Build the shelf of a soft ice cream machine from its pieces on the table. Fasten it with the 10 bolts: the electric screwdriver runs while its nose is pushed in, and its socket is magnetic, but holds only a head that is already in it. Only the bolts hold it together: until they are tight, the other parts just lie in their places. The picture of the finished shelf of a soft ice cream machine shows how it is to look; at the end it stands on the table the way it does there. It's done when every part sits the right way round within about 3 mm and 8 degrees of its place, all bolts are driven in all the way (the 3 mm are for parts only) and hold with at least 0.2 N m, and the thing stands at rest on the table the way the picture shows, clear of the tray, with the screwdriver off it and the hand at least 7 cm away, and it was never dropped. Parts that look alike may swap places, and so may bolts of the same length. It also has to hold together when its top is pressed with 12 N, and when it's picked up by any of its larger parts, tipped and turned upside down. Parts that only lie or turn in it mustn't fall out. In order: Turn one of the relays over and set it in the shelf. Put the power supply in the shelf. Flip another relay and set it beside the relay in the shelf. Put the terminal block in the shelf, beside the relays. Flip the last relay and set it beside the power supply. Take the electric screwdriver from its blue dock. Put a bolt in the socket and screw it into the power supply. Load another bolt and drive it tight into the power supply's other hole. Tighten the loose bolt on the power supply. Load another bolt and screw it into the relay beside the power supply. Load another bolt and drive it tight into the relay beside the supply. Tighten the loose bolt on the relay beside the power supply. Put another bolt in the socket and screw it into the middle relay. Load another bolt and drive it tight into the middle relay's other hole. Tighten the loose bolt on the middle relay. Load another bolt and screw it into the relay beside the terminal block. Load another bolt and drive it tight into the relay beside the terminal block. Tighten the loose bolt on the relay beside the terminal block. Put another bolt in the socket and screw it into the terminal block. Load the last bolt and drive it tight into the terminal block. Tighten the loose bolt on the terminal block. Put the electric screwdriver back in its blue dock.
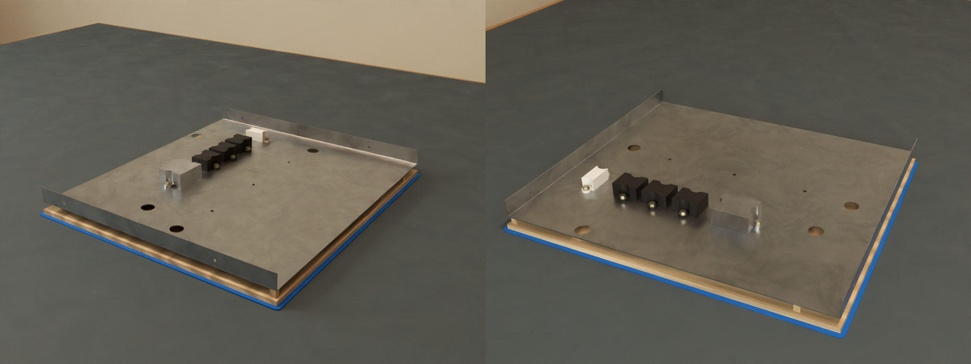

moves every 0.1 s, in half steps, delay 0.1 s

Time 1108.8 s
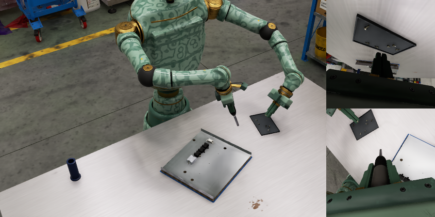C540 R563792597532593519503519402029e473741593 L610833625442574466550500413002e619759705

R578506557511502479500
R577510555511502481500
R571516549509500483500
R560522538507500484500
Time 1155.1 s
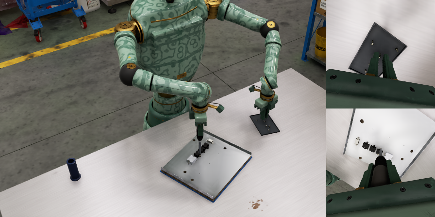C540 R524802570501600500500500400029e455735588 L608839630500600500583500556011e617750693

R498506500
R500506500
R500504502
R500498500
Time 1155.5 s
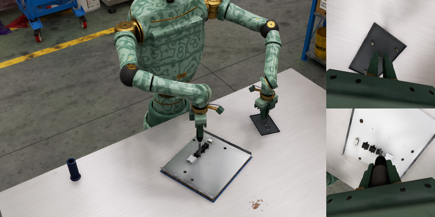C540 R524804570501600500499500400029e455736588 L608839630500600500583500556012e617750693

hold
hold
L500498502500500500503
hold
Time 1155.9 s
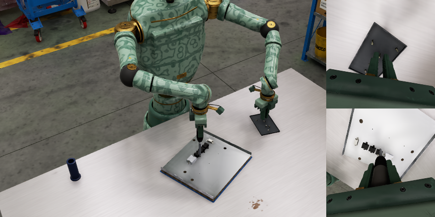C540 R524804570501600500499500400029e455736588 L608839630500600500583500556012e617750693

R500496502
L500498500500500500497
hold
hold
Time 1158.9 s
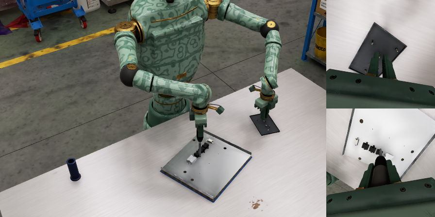C540 R524804570501600500500500400029e455736588 L608839630500600500583500556010e617750693

R500498502
R500502502
R500504502
R500504502
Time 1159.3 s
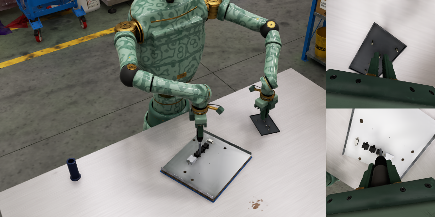C540 R524804571501600500500500400029e455736588 L608839630500600500583500556010e617750693

R500502500
hold
hold
hold
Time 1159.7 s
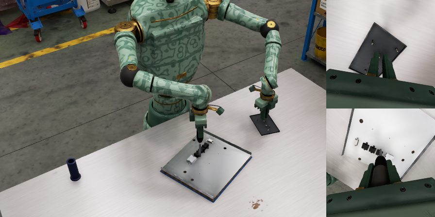C540 R524805570501600500500500400029e455737588 L608839630500600500583500556010e617750693

hold
hold
hold
hold
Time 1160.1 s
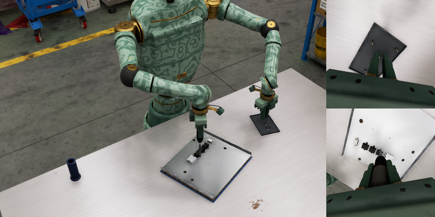C540 R524805570501600500500500400029e455737588 L608839630500600500583500556010e617750693

hold
hold
hold
hold
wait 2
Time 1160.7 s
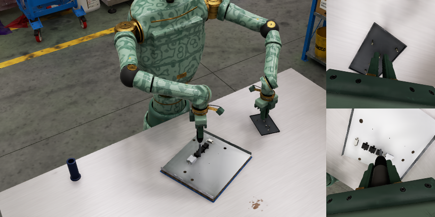C540 R524805570501600500500500400029e455737588 L608839630500600500583500556010e617750693

hold
hold
hold
hold
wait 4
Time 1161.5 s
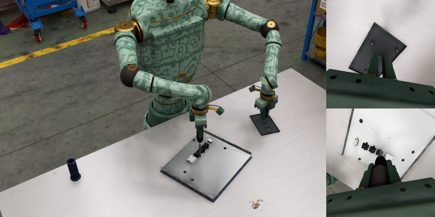C540 R524805570501600500500500400029e455737588 L608839630500600500583500556010e617750693

hold
hold
hold
hold
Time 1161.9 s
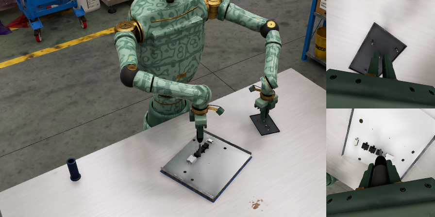C540 R524805570501600500500500400029e455737588 L608839630500600500583500556010e617750693

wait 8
R500498502
R500502502
R500508502
R498510502
R498512500
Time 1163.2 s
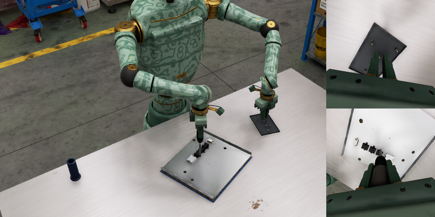C540 R524806571501600500500500400029e455737588 L608839630500600500583500556010e617750693

hold
hold
hold
hold
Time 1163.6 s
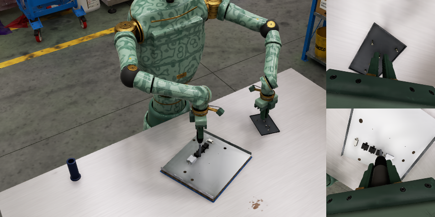C540 R524806571501600500500500400029e455737589 L608839630500600500583500556010e617750693

hold
R498508502
R498510502 L500502500
L500508502500498500500
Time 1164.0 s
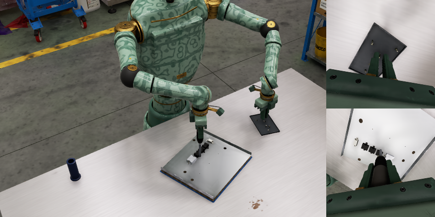C540 R524807571501600500500500400029e455737589 L608839630500600500583500556010e617750693

L498514504500496498500
L498516502
R498510500 L500514502500498500500
L500510502
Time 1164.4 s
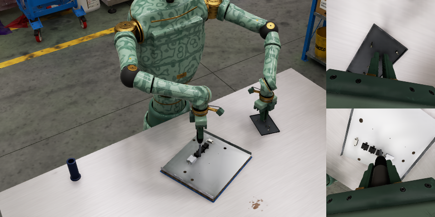C540 R524807571501600500500500400029e455738589 L608842631501600500582499557010e617752693

L500506500
L500506498
R498510500 L498506500
hold
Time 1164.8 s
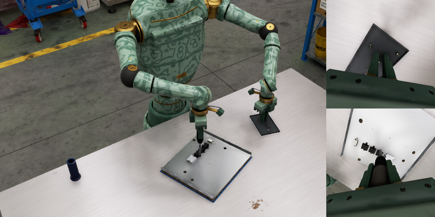C540 R524807571501600500500500400029e455738589 L608844631500600500582500558010e616753693

L500500500
L500500500500500500503
L500500500500500500503
L500500500500500500495
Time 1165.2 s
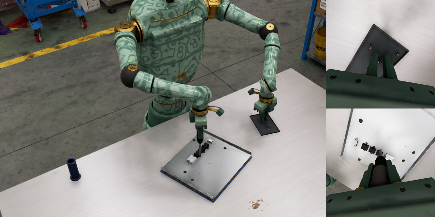C540 R524807571501600500500500400029e455738589 L608844631500600500582500558013e616753693

hold
hold
hold
hold
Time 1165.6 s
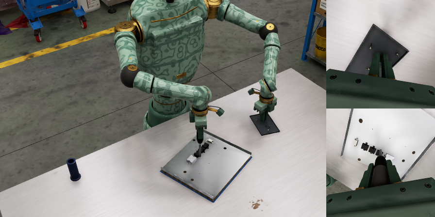C540 R524807571501600500500500400029e455738589 L608844631500600500582500558007e616753693

hold
hold
L500500500500500500503
L500500500500500500493
hold
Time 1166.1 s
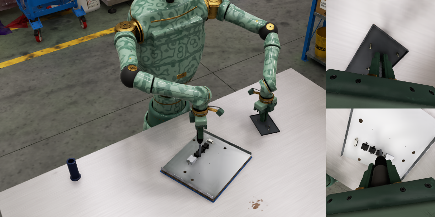C540 R524807571501600500500500400029e455738589 L608844631500600500582500558009e616753693

hold
hold
hold
hold
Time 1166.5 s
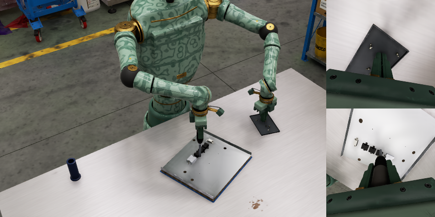C540 R524807571501600500500500400029e455738589 L608844631500600500582500558001e616753693

hold
hold
hold
hold
hold
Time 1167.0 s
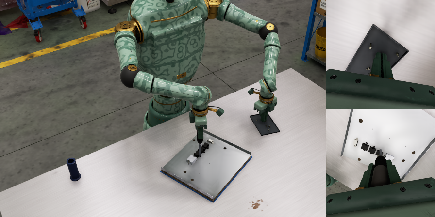C540 R524807571501600500500500400029e455738589 L608844631500600500582500558002e616753693

hold
hold
hold
hold
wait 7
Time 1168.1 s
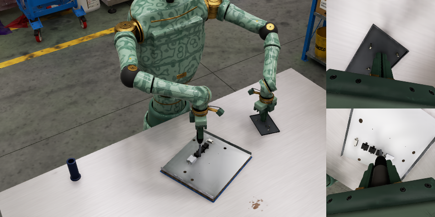C540 R524807571501600500500500400029e455738589 L608844631500600500582500558002e616753693

hold
hold
hold
hold
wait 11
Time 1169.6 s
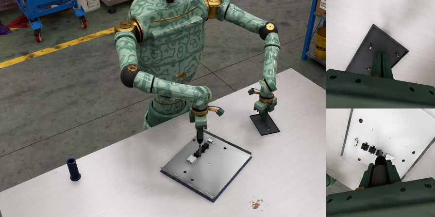C540 R524807571501600500500500400029e455738589 L608844631500600500582500558002e616753693

hold
hold
hold
hold
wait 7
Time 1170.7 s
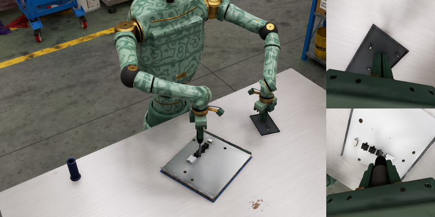C540 R524807571501600500500500400029e455738589 L608844631500600500582500558002e616753693

hold
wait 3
R498504502 L500494500
R498492502 L500480500500502500500
R498474502 L500472498496518506500
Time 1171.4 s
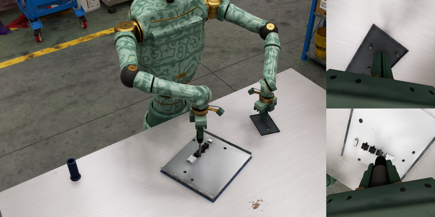C540 R524806571501600500500500400029e455737589 L608843631500600500582500558002e617753693

R498458502 L502474496489544515500
R515448513502500496500 L502482496481560521500
R544456533507500490500 L504490496476566523500
R567468547511500485500 L506494494473568520500
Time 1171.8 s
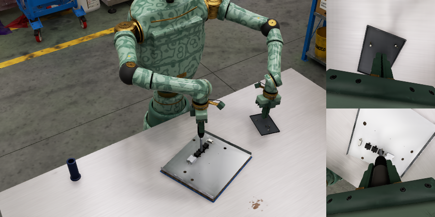C540 R527798573503600502499502400029e455733588 L608839630488599492596514526002e619751698

R577474551511500481500 L506496494469568518500
R580480557511500479500 L504496494467566516500
R582484560511500479500 L502496494463564514500
R584488560513500479500 L504496496459562511500
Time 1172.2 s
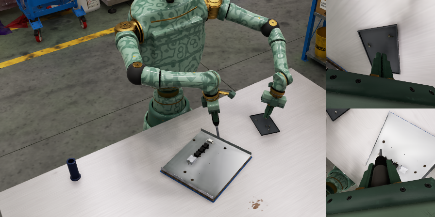C540 R544793584517598510500510401029e462735590 L609837628468593481592526471002e620754703

R586492560514500477500 L506494496455562509500
R586496560512500477500 L506492494453560509500
R586500560511500479500 L503488492451556507500
R584504560511500479500 L498486494456546503500
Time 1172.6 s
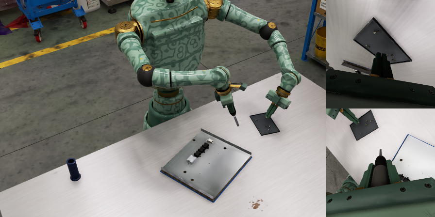C540 R563792597532593519503519402029e472740593 L611836627449581470566515427002e620759706

R582506560512500477500 L494484496470530502500
R576512559511500479500 L492486495484516501500
R569518555509502483500
R555522542507502486500 L498496500
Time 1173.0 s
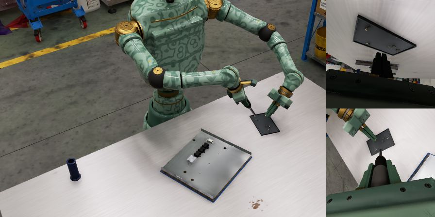C540 R581795609546585527506527404029e482748599 L610833625442574466550499414002e619762706

R534522524
R515516509500500496500
R504506502
hold
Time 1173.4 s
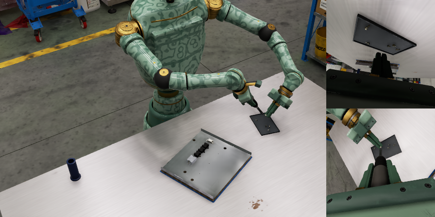C540 R588799614550582528507529404029e488752604 L610833625442574466550500414002e619762706

hold
hold
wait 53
L492496499
L486494499498502500500
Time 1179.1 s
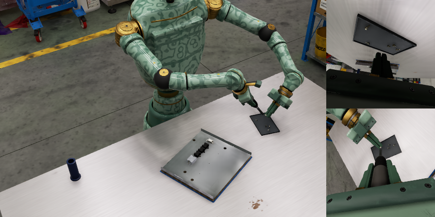C540 R588799614550582528507529404029e488753604 L610833625442574466550500414002e619762706

L486492499
L488492499
L492492499
L494494500
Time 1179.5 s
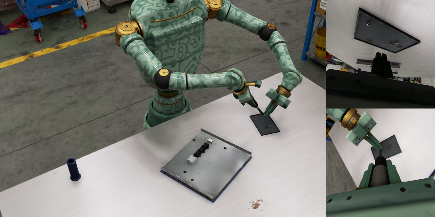C540 R588799614550582528507529404029e488753604 L607832625442574466550499413002e619761707

L496494500
hold
L498496500
hold
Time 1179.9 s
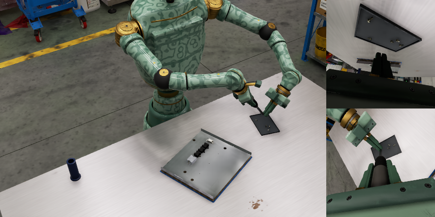C540 R588799614550582528507529404029e488753604 L606831625442574466550499413002e619761707

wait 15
L498494498
L496492498
L494490498
L494488498
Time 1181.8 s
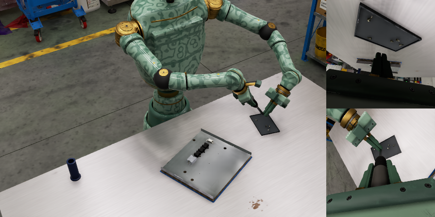C540 R587799614550582528507528404029e488753603 L606831624442574466550499413002e619761707

L494490496
L494490496
hold
hold
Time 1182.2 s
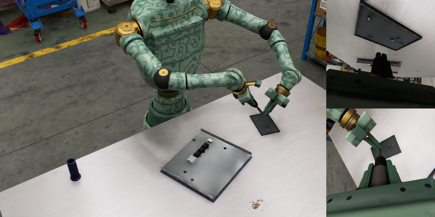C540 R587798613550582528507528404029e488752603 L606830624442574466550499413002e620760707

L496496500
L498498500
L500498502
L500500502
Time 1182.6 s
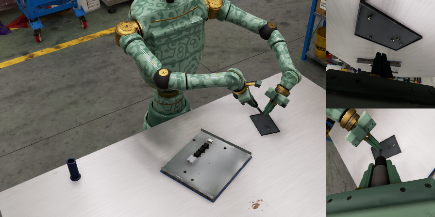C540 R587798614550582528507528404029e488752603 L606830624442574466550499413001e620760707

hold
hold
hold
hold
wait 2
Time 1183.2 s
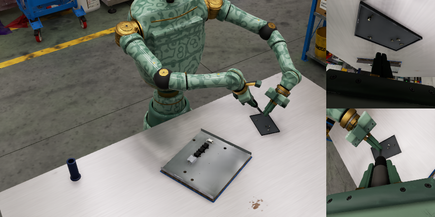C540 R588799614550582528507528404029e488753604 L606830624442574466550499413001e619761707

hold
hold
hold
hold
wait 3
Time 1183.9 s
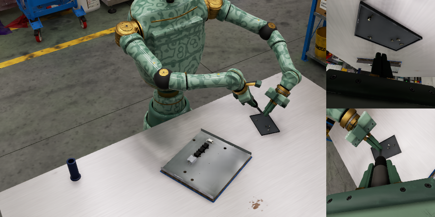C540 R588799614550582528507528404029e488753604 L606830624442574466550499413002e619761707

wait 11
L500500500500500502515
L500500500500500502508
L498500502
hold
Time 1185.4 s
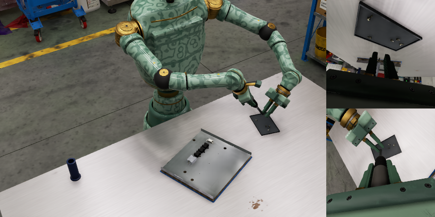C540 R588799614550582528507529404029e488753604 L606830624441573466550499413009e619761707

R496492498 L502502502
R490482493 L508512507
R473476482498500504500 L505518510505500490506
R448474467493500512500 L495516514514502469500
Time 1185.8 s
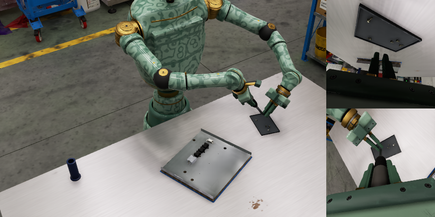C540 R587798613550582528507529404029e487752603 L607832625441573466550499413009e619762707

R425476451491500519500 L485508517525506452500
R409478444488500523500 L477498521530506444500
R406482440486500525500 L475496520532506442500
R406488440486498525500 L477504521532508442500
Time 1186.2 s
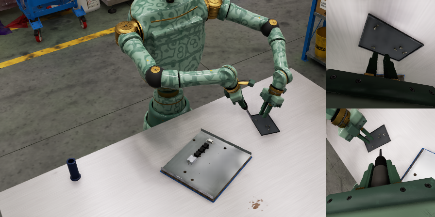C540 R572793604539589522504523403029e478744596 L604834628467592481546498411015e621754705

R408492440486498525500 L481512515527506452500
R406496442486500525500 L489518507516502473500
R404500442484500525500 L496518506507502488500
R402504441484500525500 L500510504
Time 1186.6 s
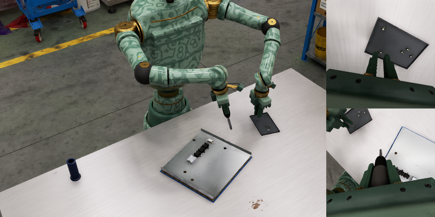C540 R552791591522597513501513401029e468735591 L600837631498600499543500410015e618748694

R407510444486500525500
R423524451491500521500
R446534462493500516500
R473536482495500508500
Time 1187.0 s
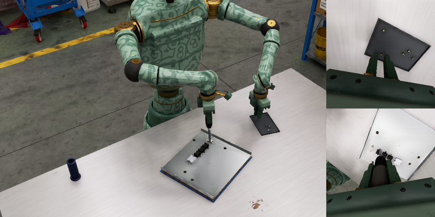C540 R533795579505600503500503400029e459731589 L600838632500600500542500409015e618749693

R490528495
R496514500
hold
hold
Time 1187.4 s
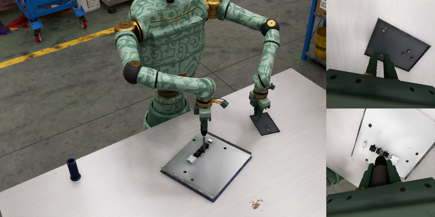C540 R529801576501600501500501400029e458733589 L600838632500600500542500409015e618749693

hold
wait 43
R500498502
R500500500
R500504500
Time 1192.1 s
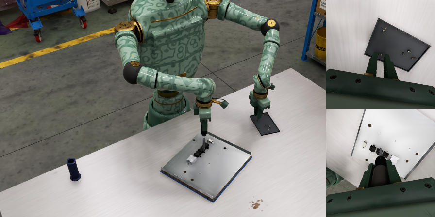C540 R529801576501600501500501400029e458733589 L600838632500600500542500409015e618749693

R500506502
R500506502
R500504502
R500502502
